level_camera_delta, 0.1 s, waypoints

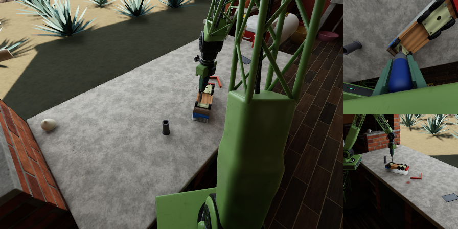R 173 522 676, 1 100 -2, 70 0 71, 33. Base. Head -8 48. Camera 739, 0 74 67, 100 0 0

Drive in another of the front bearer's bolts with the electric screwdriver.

R500508500500500500467 B500500500 E505500
